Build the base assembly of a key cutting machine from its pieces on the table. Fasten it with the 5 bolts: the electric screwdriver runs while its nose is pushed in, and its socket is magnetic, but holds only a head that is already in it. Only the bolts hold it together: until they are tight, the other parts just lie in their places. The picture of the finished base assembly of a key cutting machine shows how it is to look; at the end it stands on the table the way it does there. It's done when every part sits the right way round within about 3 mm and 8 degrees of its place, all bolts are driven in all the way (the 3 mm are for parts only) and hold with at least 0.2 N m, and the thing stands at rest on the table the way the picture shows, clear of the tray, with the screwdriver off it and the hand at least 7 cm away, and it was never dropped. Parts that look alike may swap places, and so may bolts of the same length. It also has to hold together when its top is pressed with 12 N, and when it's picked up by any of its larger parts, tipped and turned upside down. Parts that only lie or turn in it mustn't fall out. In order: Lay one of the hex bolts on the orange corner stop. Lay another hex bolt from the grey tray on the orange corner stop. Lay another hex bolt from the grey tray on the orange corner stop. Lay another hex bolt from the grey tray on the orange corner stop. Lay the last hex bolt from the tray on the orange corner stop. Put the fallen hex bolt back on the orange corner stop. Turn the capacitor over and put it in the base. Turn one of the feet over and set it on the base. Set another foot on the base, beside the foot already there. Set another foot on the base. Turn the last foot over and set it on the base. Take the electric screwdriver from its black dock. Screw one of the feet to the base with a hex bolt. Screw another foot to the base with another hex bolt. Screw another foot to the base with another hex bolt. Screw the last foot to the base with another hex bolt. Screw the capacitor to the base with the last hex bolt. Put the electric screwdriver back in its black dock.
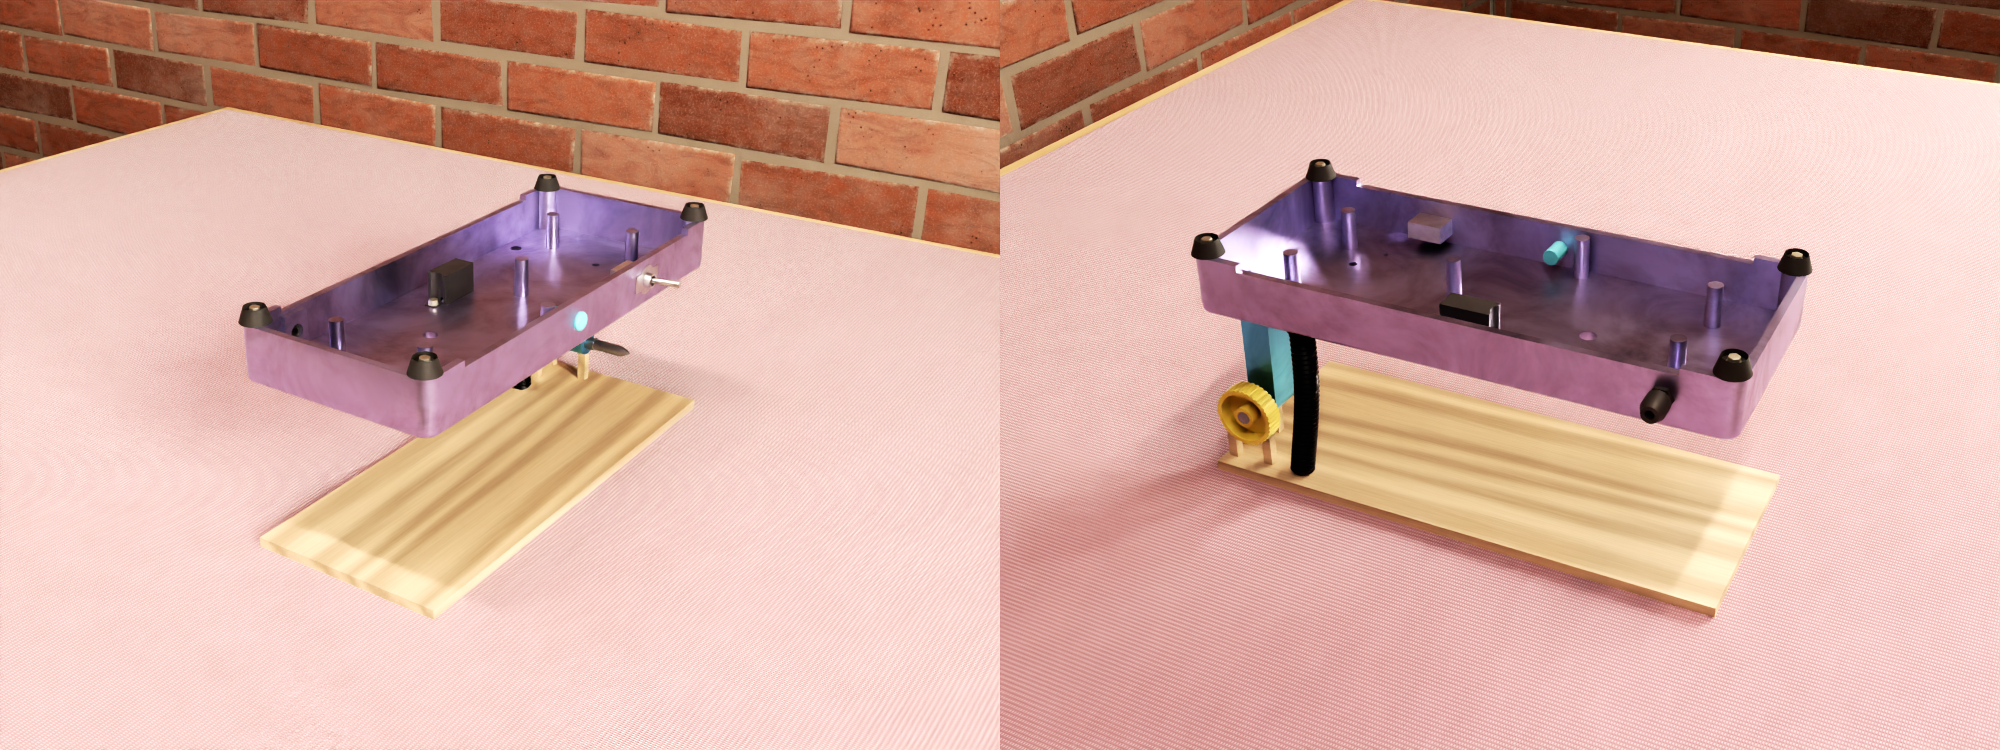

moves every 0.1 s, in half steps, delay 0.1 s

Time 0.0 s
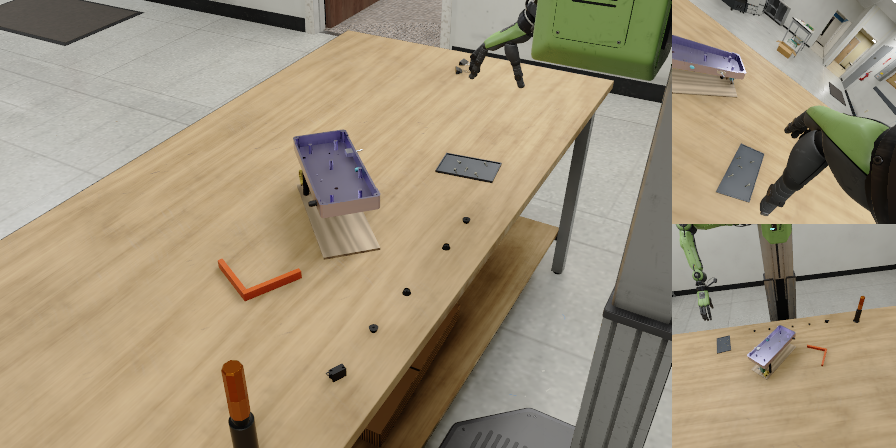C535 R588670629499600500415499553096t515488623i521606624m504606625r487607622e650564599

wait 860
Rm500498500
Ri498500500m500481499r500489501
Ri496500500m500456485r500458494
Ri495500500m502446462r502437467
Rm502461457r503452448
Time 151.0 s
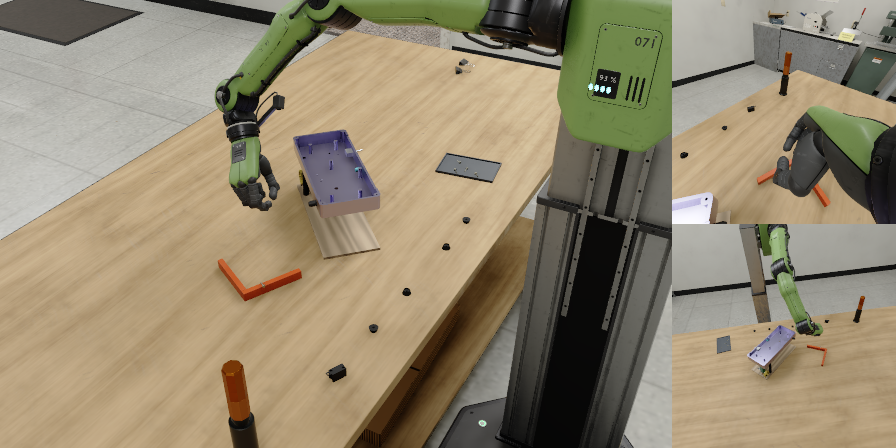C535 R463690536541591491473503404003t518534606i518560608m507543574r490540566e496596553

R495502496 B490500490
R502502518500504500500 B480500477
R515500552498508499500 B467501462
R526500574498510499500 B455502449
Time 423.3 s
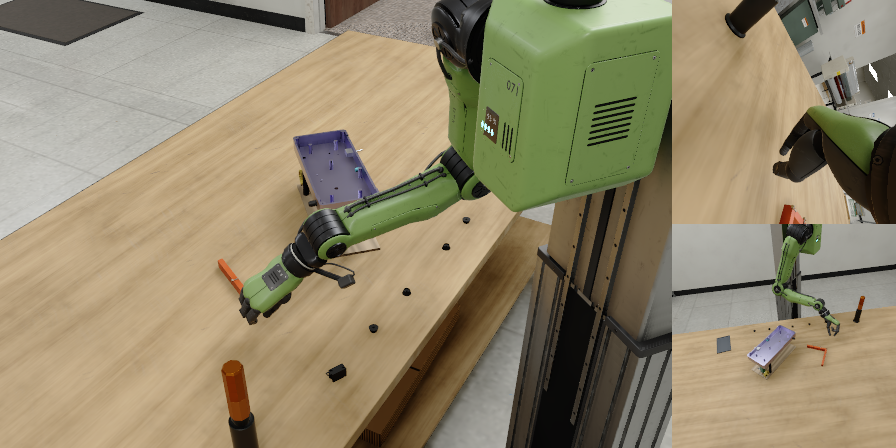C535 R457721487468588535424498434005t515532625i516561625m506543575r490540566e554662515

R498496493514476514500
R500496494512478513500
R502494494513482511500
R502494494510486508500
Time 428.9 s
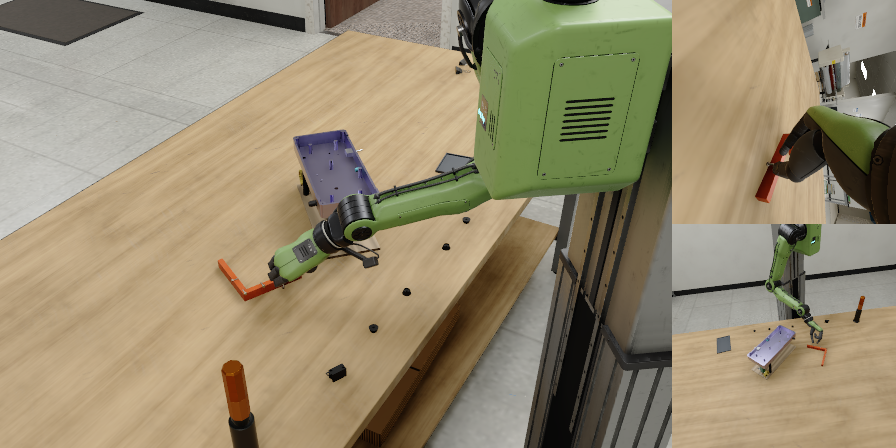C535 R466725518465580549419501442005t515532625i516561625m506543575r490540566e570663517

R497506503
hold
hold
hold
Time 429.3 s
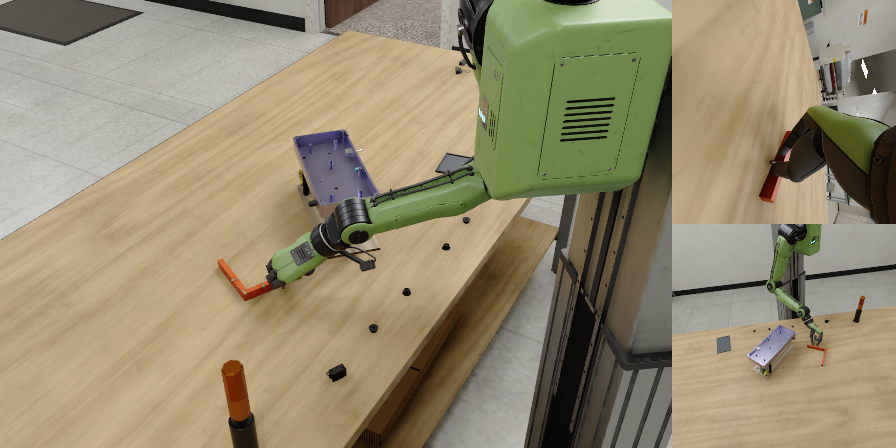C535 R465727519465580549419501442005t515532625i516561625m506543575r490540566e569663516

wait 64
R500502500498502499500
R499504502
R499504502498504499500
R499504502496504499500
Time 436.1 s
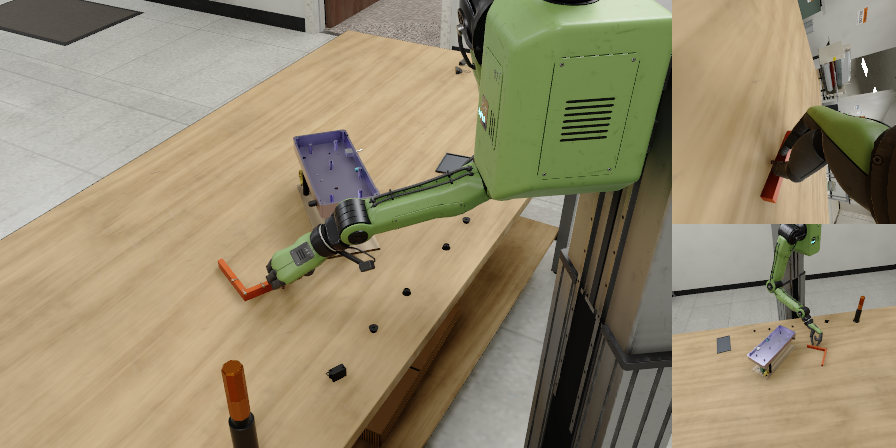C535 R465728519466580549418500443005t515532625i516561625m506543575r490540566e569663516

R499504502496504499500
R499504504498504499500
R499504504499504497500
R499504502499504497500
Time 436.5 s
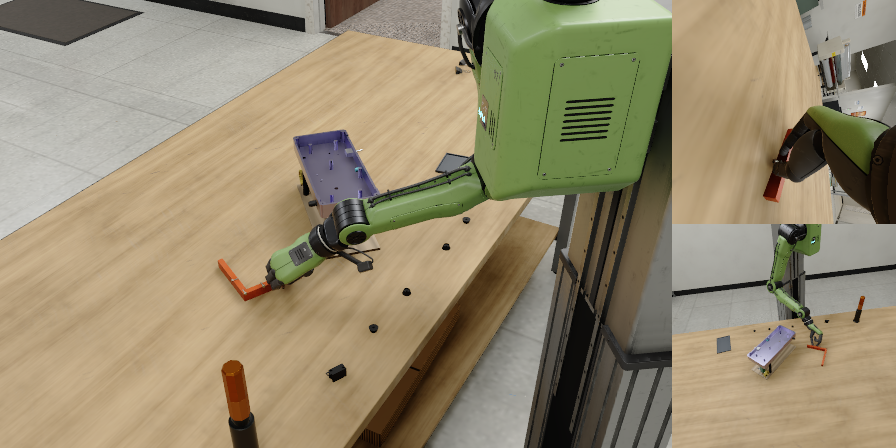C535 R465729520469582548416500445005t515532625i516561625m506543575r490540566e568663516

R499504502498504499500
R499502502498504499500
hold
R500500500500500500500t499500500
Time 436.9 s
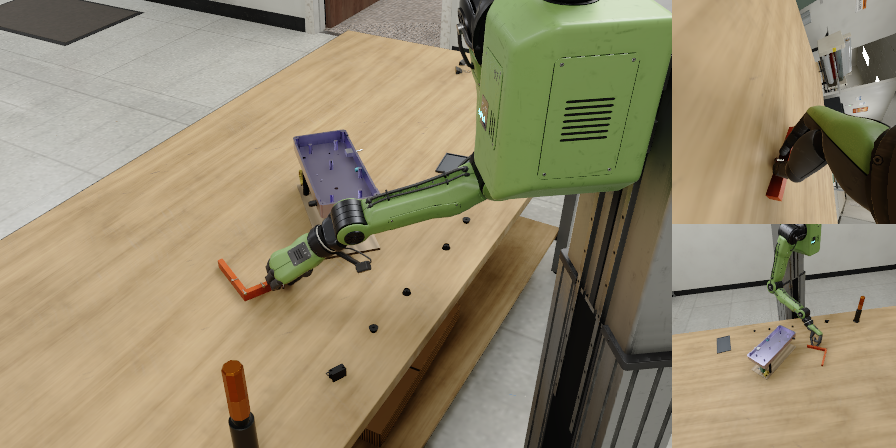C535 R465729520471583547415500448005t516532625i516561625m506543575r490540566e567663516

hold
hold
hold
Rt499500499
hold
hold
Rt499500500
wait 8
Rt498500501
hold
hold
hold
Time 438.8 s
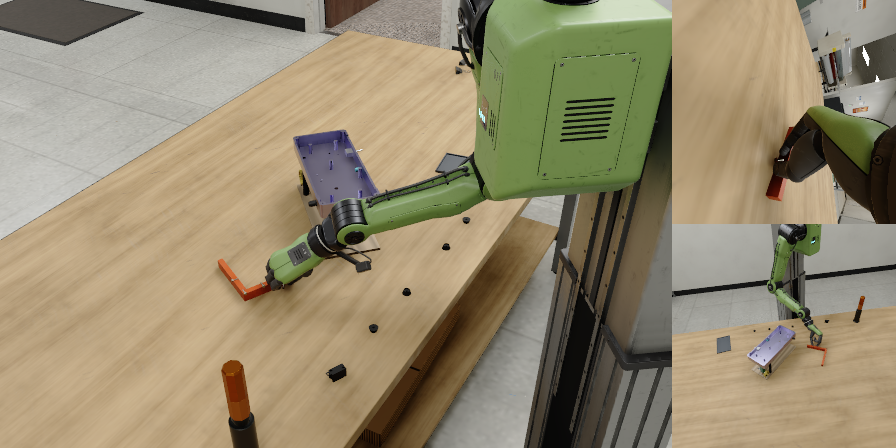C535 R465729520471583547415500448004t515533625i516561625m506543575r490540566e567663516

hold
hold
hold
hold
Rt498499499
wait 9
Rt498499501
hold
hold
hold
hold
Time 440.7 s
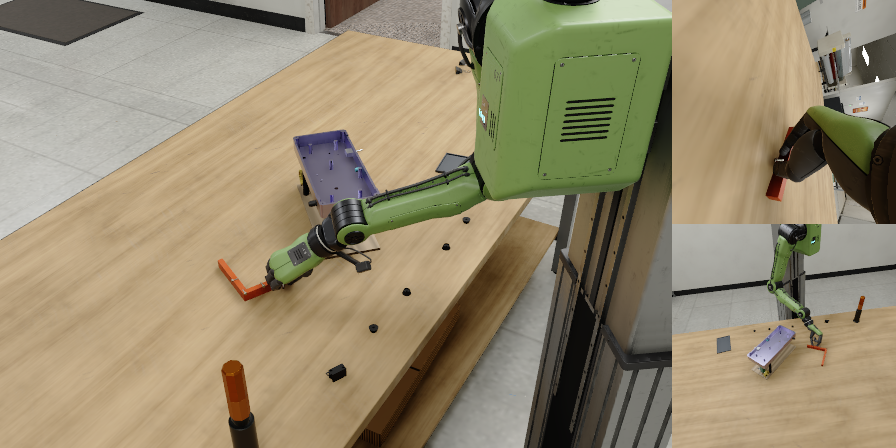C535 R465729520471583547415500448005t515532625i516561625m506543575r490540566e567663516

hold
Rt498499500
hold
hold
hold
Rt498499499
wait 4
Rt498500501
hold
hold
hold
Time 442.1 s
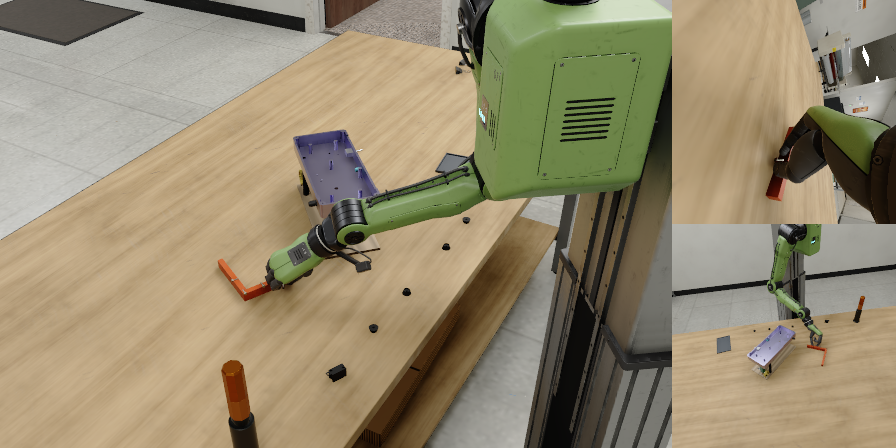C535 R465729520471583547415500448005t515532625i516561625m506543575r490540566e567663516

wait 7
Rt498499499
hold
hold
hold
hold
hold
Rt498499501
Rt499503501i500497501
Rt500504500
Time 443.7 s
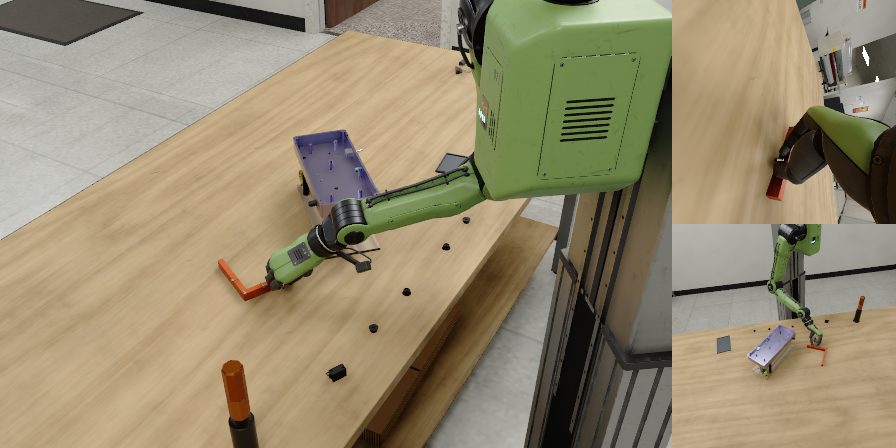C535 R465729520471583547415500448005t515532624i516561625m506543575r490540566e567663516

Rt500505500i501495500
Rt500506500i501493500
Ri501494500
Rt499505500i501495499
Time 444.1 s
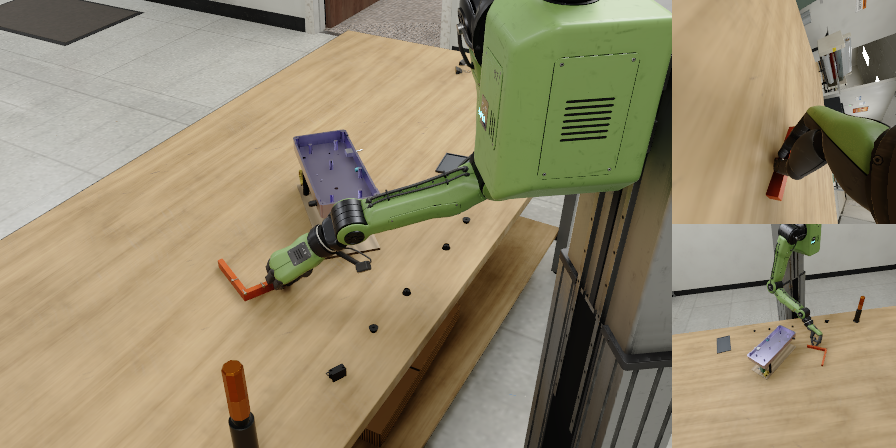C535 R465729520471583547415500448000t516537625i516556626m506543575r490540566e567663516

Rt499502499i500495499
Rt500507498i501492498m500500498r500500499
Rm500500497r500500497
Rm500500497
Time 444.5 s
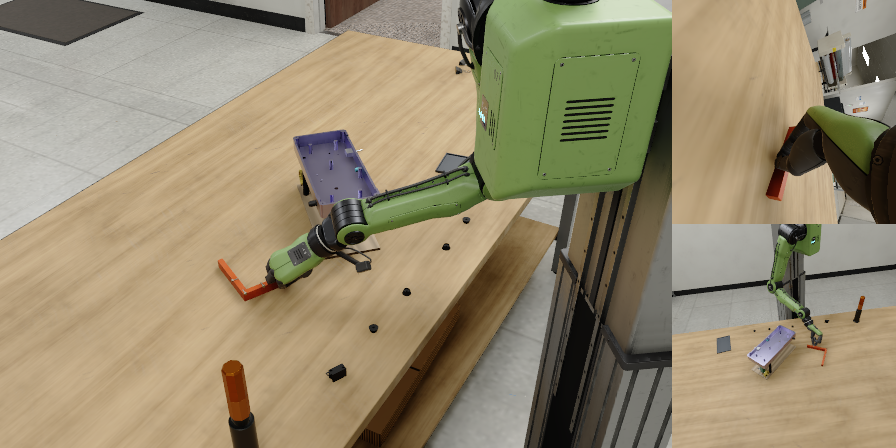C535 R465729520471583548415500447000t516541624i517550625m506543574r490540566e567663516

Rm500500497r500500497
Rm500500497r500500497
Rm500500497
Rm500500497r500501498
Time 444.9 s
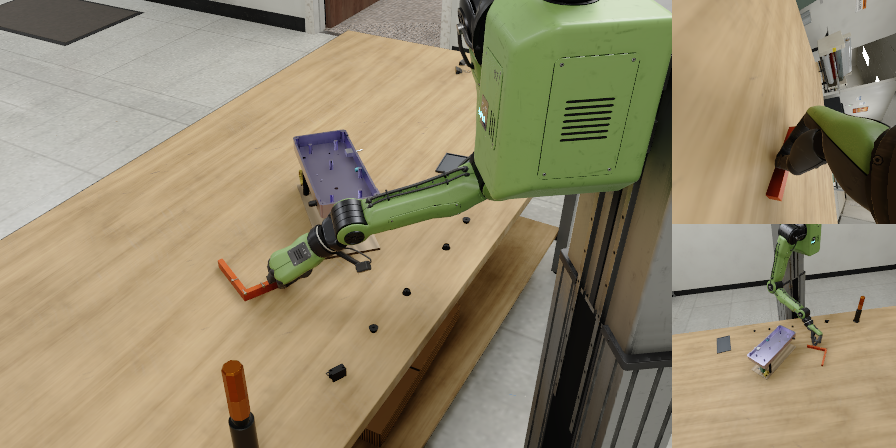C535 R465729520471583548415500447000t516541624i517549625m506543569r490540561e567663516

hold
Rm500501498r500501499
Rt500505498
hold
hold
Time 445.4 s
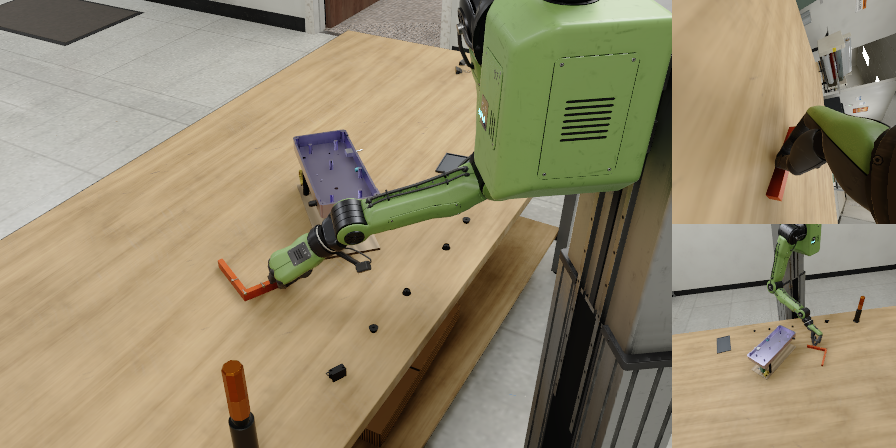C535 R465729520471583547415500447000t516541624i517549625m506544566r490542559e567663516

hold
hold
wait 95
Rt500503499i501497499m500500501
Rt499496500i499505501m500499503r500499502
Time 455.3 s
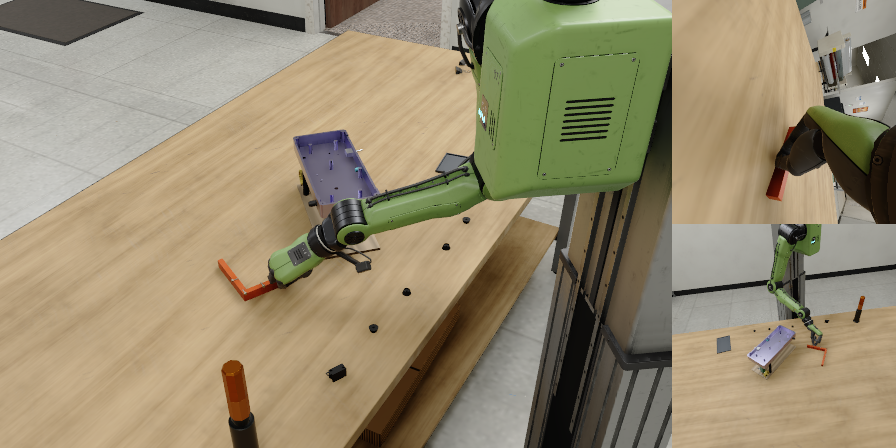C535 R465729520471583547415500447000t516541624i517549625m506544566r490542559e567663516

Rt499488501i498514501m500499507r500499505
Rt500485500i498517500m500499507r500499506
Rt500486500i499514500m500500502
Rt499490500m500500502r500500502
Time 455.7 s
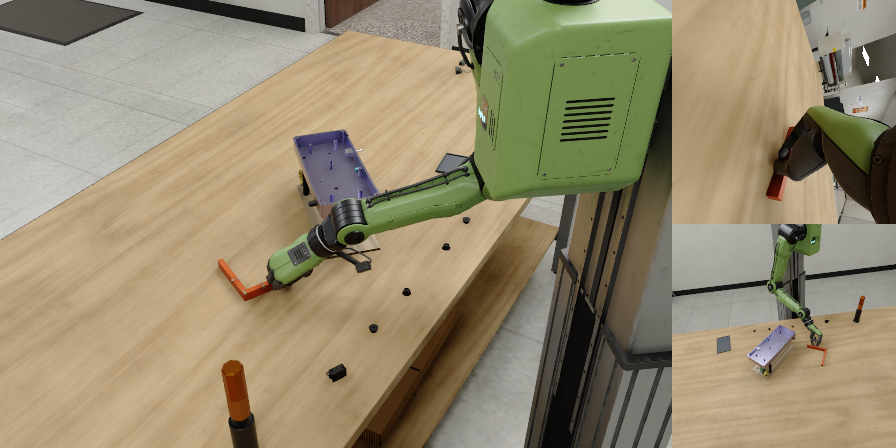C535 R465729520471583548415500447005t515532624i516561626m506543573r490540564e567663516

Rt500497500
hold
Rt500502500
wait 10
R498500499
hold
R496500499502498501500
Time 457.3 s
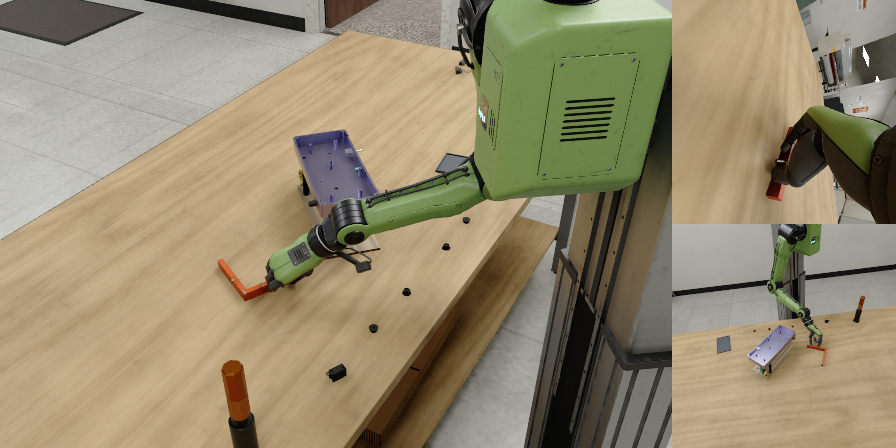C535 R465729520471583548415500447015t515526624i515568626m506543575r490540566e567663516

R496502499
R497502497501498503500i499500499
R497502497501496503500t499500500
R497502497
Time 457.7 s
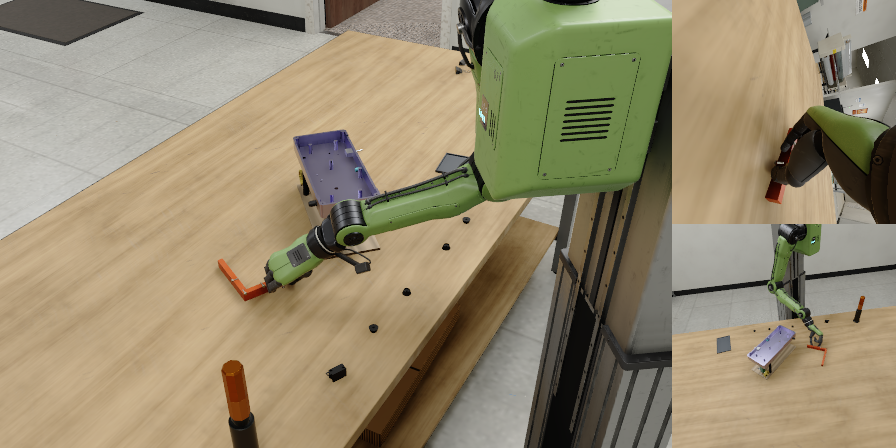C535 R464729520470582548416500446015t516525624i515568625m506543575r490540566e566664516

R494500498
R493500497i500500501
R495500496
R495500496t498500500
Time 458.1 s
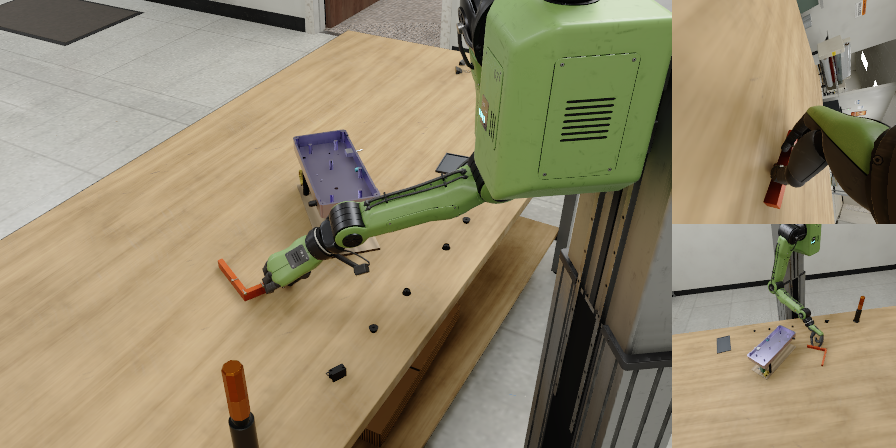C535 R463730519469582548416500446016t516525624i515568625m506543575r490540566e566664515

R495500496
R495500496
R493500495
R493500495t498501500
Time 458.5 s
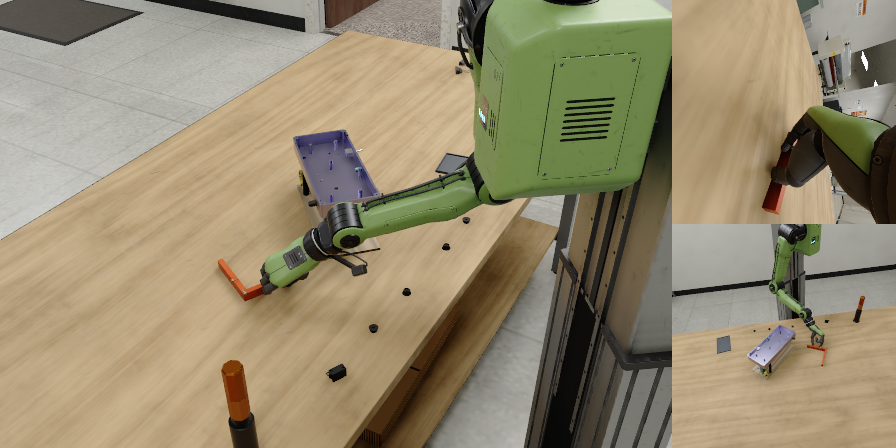C535 R462730519469582548416500445016t516525625i515568626m506543575r490540566e565664514

R493500495
R493500495
R493500497
R494500498
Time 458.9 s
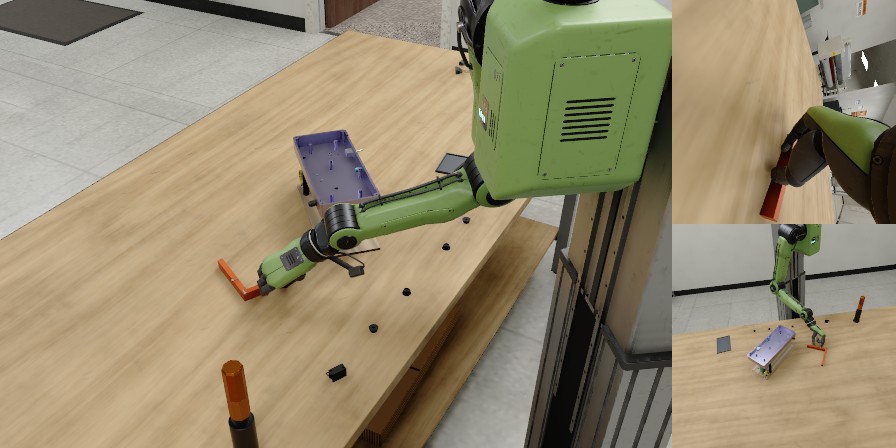C535 R461730518469582548416500445016t515525625i515568626m506543575r490540566e564665513

R495500496
R493502495t497502499
R493502495
R493502495
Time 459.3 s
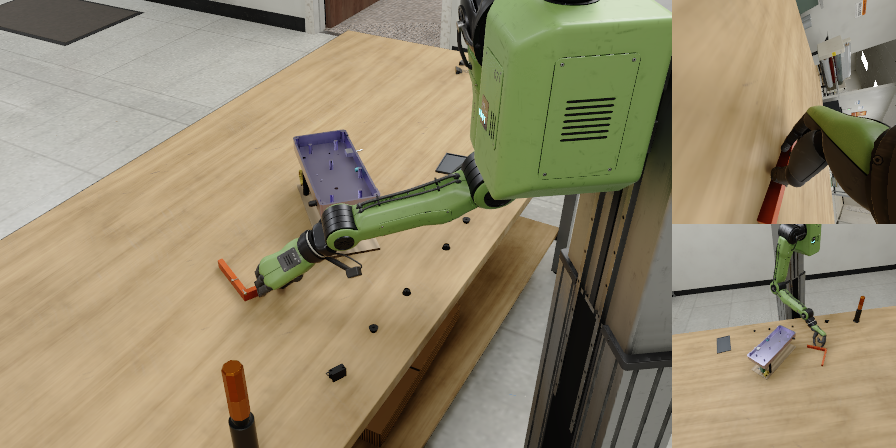C535 R460729517469582548416500445016t515524625i515568626m506543575r490540566e562665513

R491502495
R489502496
R489502494t498504500
R489504494
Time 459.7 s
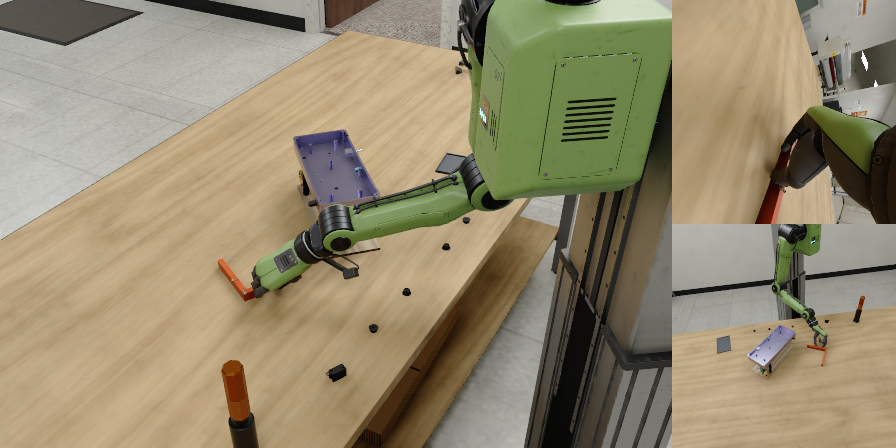C535 R458729516469582548416500445017t515523624i515568626m506543575r490540566e561665512

R488504493t498503500
R501502503t499505499
R503504503t499507499
Rt498505499
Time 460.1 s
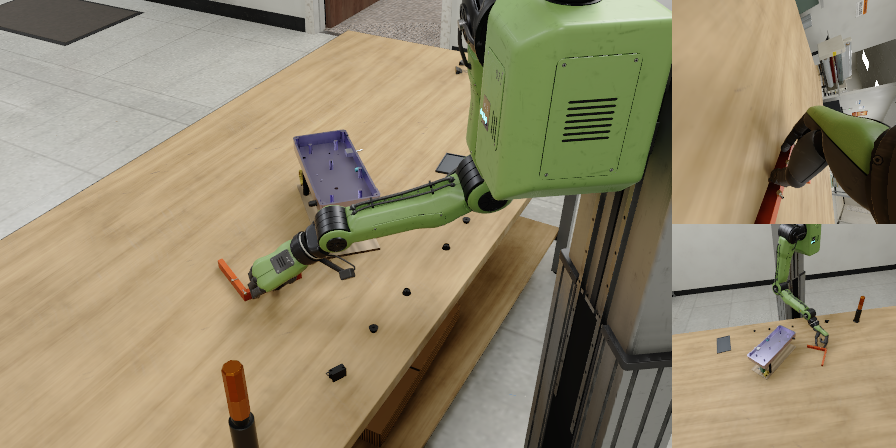C535 R457729515469582548416500446017t515524625i515568626m506543575r490540566e560666511

Rt498504499
hold
R498504499
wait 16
Rt498504500
hold
hold
hold
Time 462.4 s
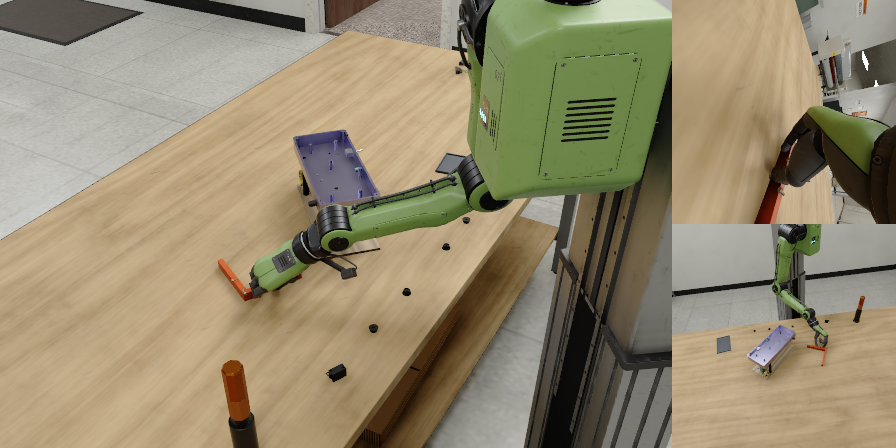C535 R458729516469582548416500445015t515525625i515568626m506543575r490540566e560666511

hold
hold
Rt498503499
hold
hold
Rt498503499
hold
hold
hold
hold
hold
hold
hold
hold
hold
hold
hold
hold
hold
hold
hold
hold
Rt498503500
hold
hold
hold
hold
hold
hold
Rt498503499
hold
hold
hold
hold
hold
hold
hold
hold
hold
hold
hold
hold
hold
hold
hold
hold
hold
hold
hold
Rt498503500
hold
hold
hold
hold
hold
hold
hold
hold
hold
hold
Rt498502499
hold
hold
hold
hold
hold
hold
hold
hold
hold
hold
Rt498503500
hold
hold
hold
hold
hold
hold
hold
Rt498503499
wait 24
Rt498503500
hold
hold
hold
hold
hold
hold
hold
hold
hold
hold
Rt499502499
hold
hold
hold
hold
hold
hold
hold
Rt498503500
hold
hold
hold
hold
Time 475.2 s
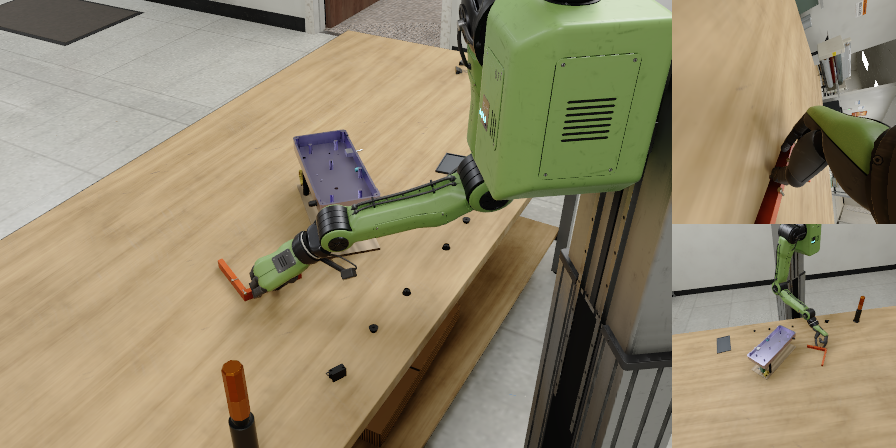C535 R458729516469582548416500445015t515525624i515568626m506543575r490540566e560666511

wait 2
R499502497
R500498496500498500500
hold
R501500496t499501500
Rt499500500
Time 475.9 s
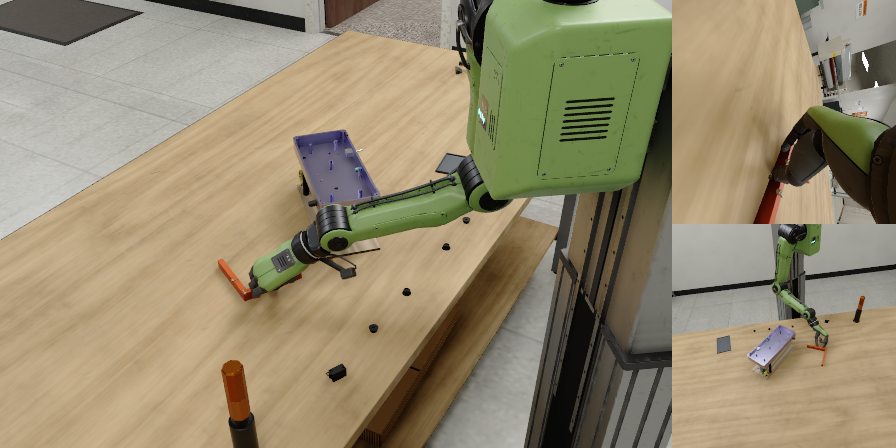C535 R457729515469582548416500445013t514527624i515568626m506543575r490540566e561666511

Rt500499500
Rt501498500
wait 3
Rt501495500i500505499
Rt500486500i500513499
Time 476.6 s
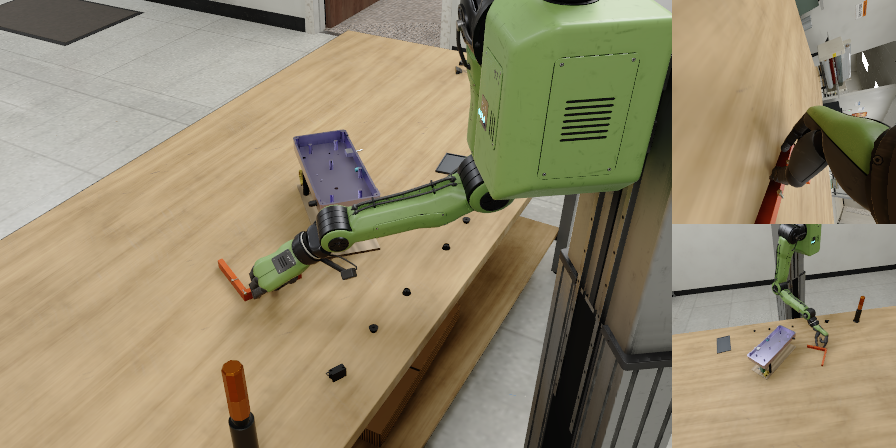C535 R458729515468582548417500445015t514526624i515568626m506543575r490540566e561666511

Rt500485500i500515500
Rt500489500
hold
hold
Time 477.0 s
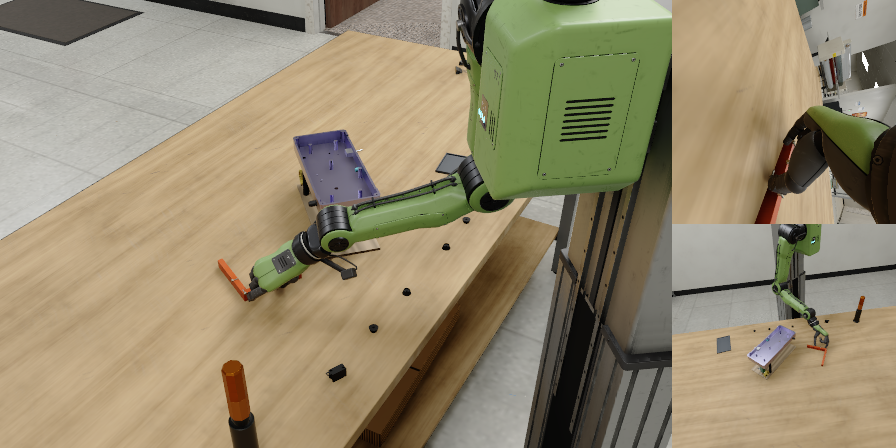C535 R458729515468582548417500445037t515511624i515583625m506543575r490540566e561666511

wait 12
R500502500
R501502503
R501502503
hold
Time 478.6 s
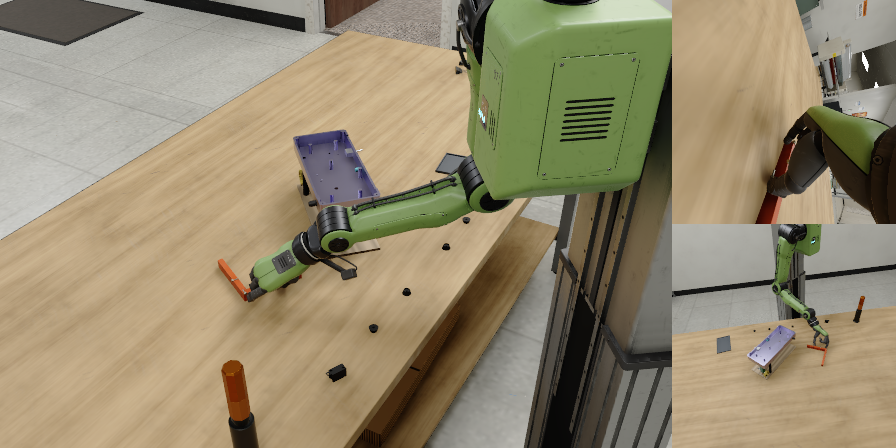C535 R458729515468582548417500445039t515509624i515584626m506543575r490540566e561666511

R500502500
hold
R499500502500500500500
R499502502
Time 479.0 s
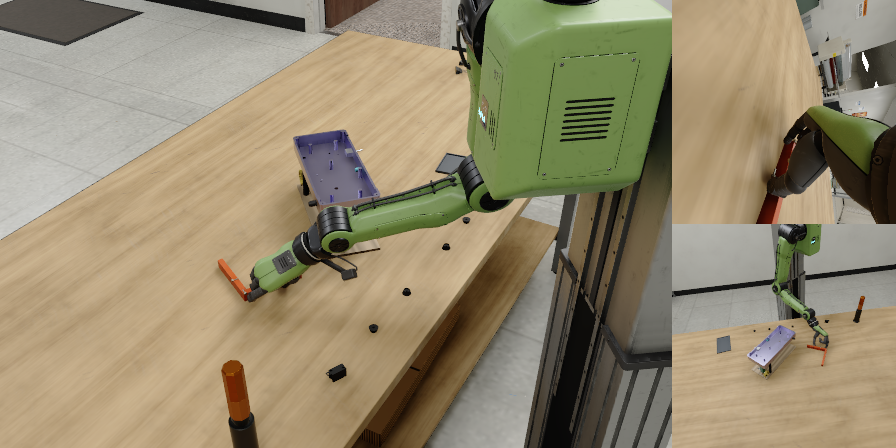C535 R458729515468582548417500445039t515509624i515584626m506543575r490540566e561666511

hold
R498502499
R497502501
hold
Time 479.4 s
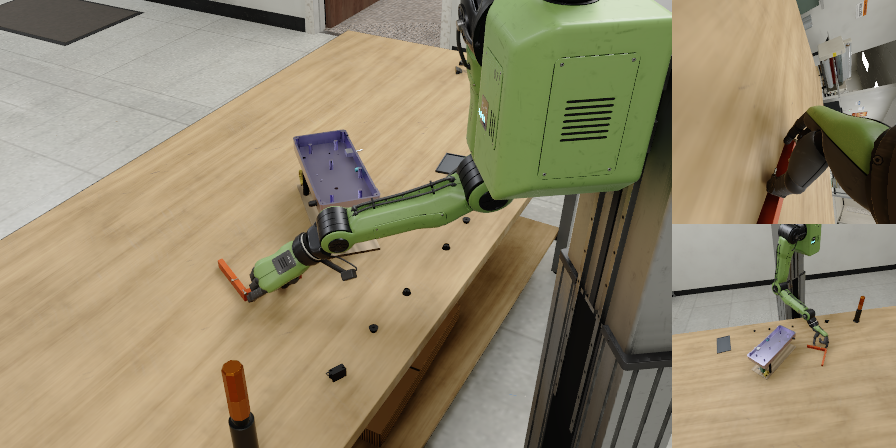C535 R458730516469582548416500445040t515509624i515584626m506543575r490540566e560666511

R499502502
hold
R500500500
Rt498500500
Rt497500500
hold
hold
Rt496500500
hold
hold
hold
Rt495500499
hold
hold
Rt495500500
hold
Rt494500500
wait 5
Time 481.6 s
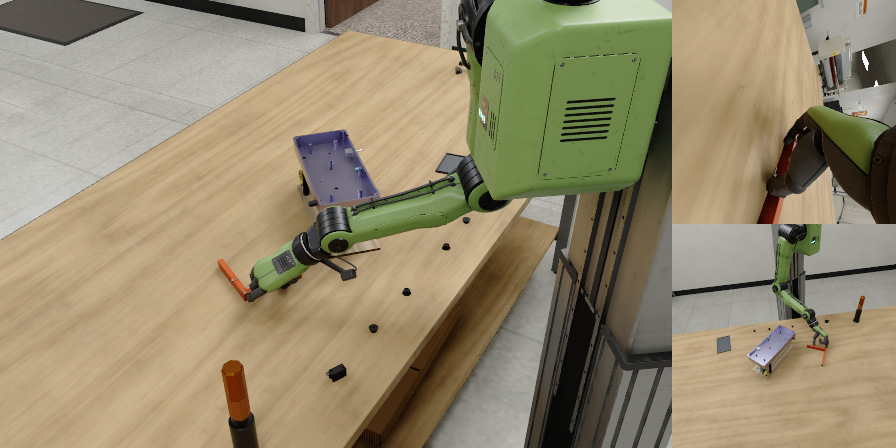C535 R458730516469582548416500446039t516510625i515584626m506543575r490540566e560666511

Rt493500500
hold
Rt493500499
Rt493499499
hold
hold
hold
Rt492499499
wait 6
Rt492499500
hold
hold
hold
Rt493498500
hold
Rt493498499
hold
Rt494498499
hold
hold
hold
hold
Rt494498500
hold
Rt495498500
hold
Rt495497499
hold
hold
hold
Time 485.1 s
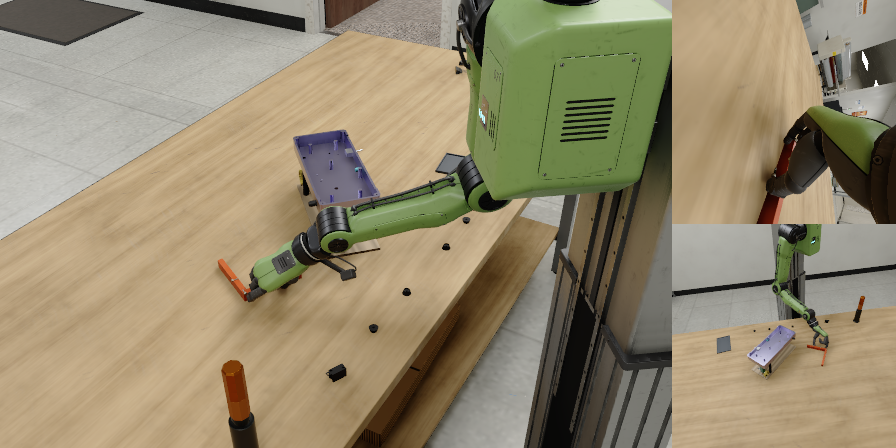C535 R457730516469582548416500445040t516509624i515584626m506543575r490540566e560666511

hold
hold
Rt496498500
hold
hold
hold
Rt496498500
hold
hold
Rt496499500
hold
Rt497499500
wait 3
R498502499
R497502497t497499500
R495502496
R495502496
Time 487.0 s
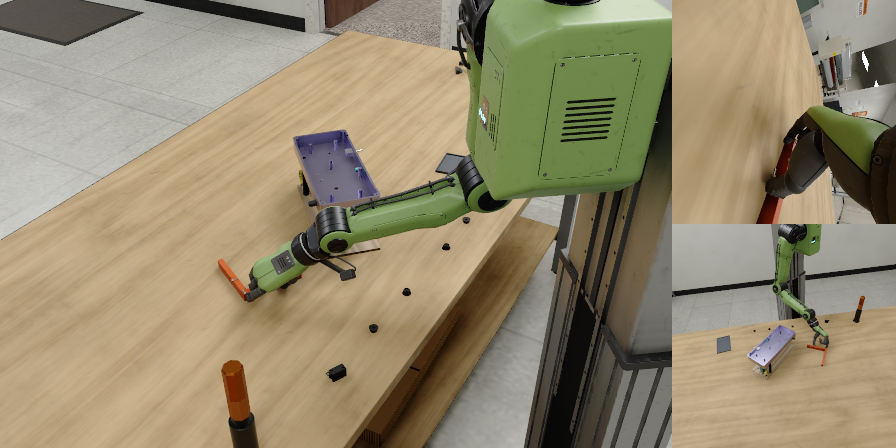C535 R457730516469582548416500445041t516508624i515584626m506543575r490540566e560666511

R495502496t497501500
R493502495t497502500
R493500495t498504500
R493500495t498502500i500499500
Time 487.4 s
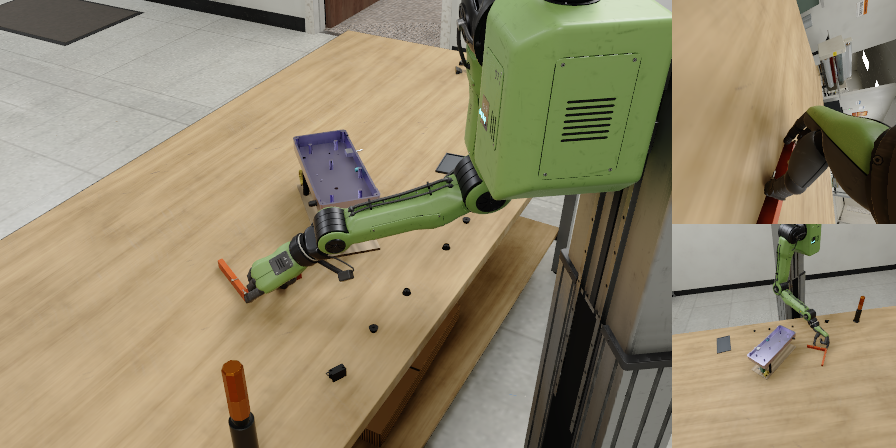C535 R456730515469582548416500445043t517505624i515584626m506543575r490540566e559666510

R494500493t498507500i500493500m500500499r500500499
R494500493t499513500i501488499m500500497r500500497
R494502493t499514499i501489499
R493502495t498498500i500507500m500500501r500500502
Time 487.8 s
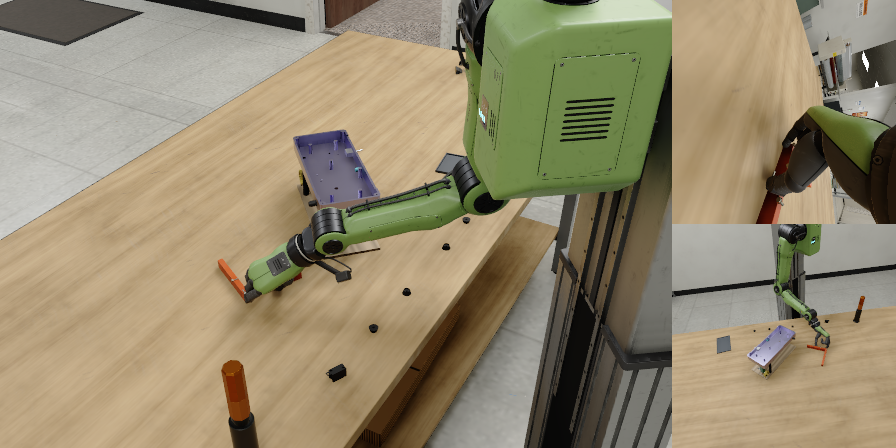C535 R455730514469582548416500445031t517513625i516574625m506543573r490540564e558666510

R493500495t498493500r500500503
R495500496t498491500
R495502496t497493499
R495502496
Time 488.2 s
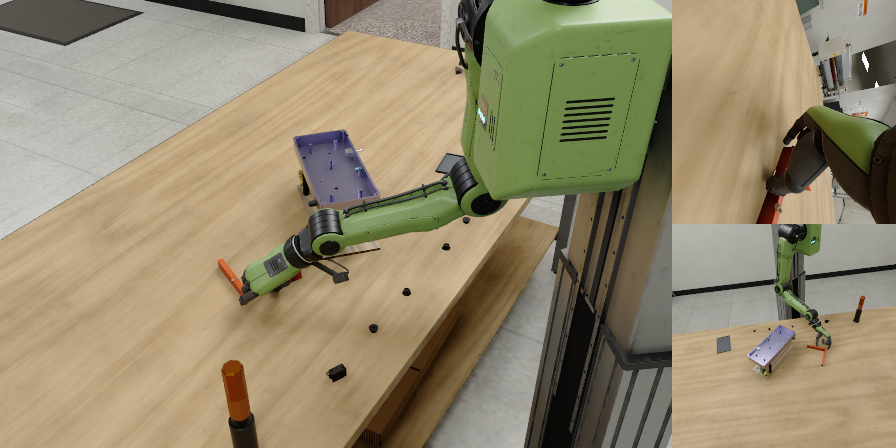C535 R454730514469582548417500445038t517510625i515583625m506543574r490540566e557666509

R493500495
R492500493t497498500
R490500492t496500500
R490500492500500500500t496502500
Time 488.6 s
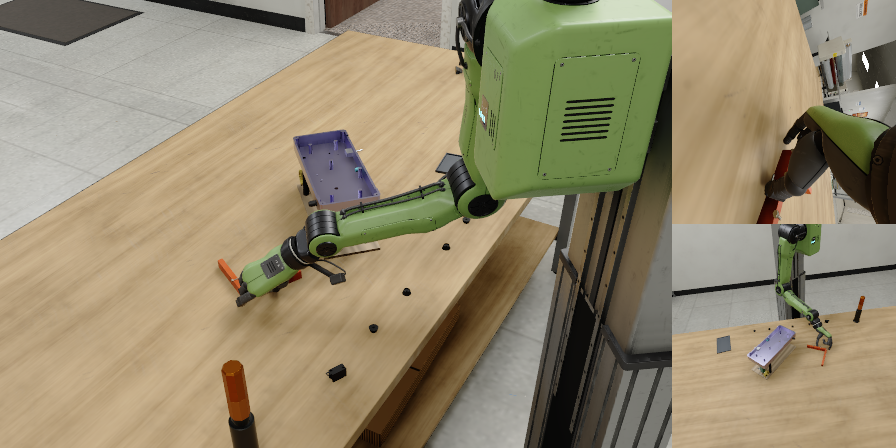C535 R452730513469582547417500445044t516504624i515584625m506543574r490540566e555667508

R490500492t496504500
R490502492t496505500
R490502492500498500500t496505500
R489500494t496505500
